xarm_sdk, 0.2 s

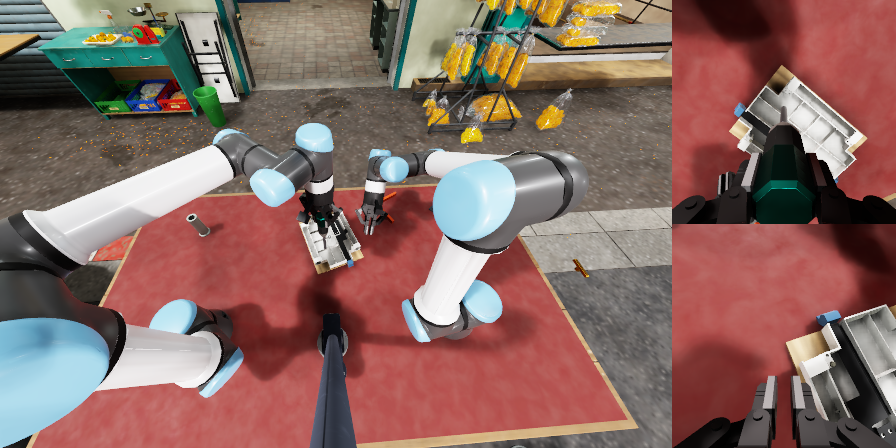R 386 -166 105, -60 14 -79, 6 99 13, 10. L 315 13 287, -3 0 -100, 53 85 -2, 33. Camera -89 -5 852, 56 -4 -83, -6 -100 0
right.set_servo_cartesian([385.6, -166.1, 104.9, 170.5, -36.8, -177.5])
right.set_gripper_position(101)
left.set_servo_cartesian([314.5, 13.1, 286.5, -179.1, -1.3, 147.8])
left.set_gripper_position(329)

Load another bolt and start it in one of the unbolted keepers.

right.set_servo_cartesian([364.3, -151.6, 104.8, 172.9, -30.1, -172.3])
left.set_servo_cartesian([307.4, 26.5, 267.5, -179.5, -1.5, 149.9])
left.set_gripper_position(3)
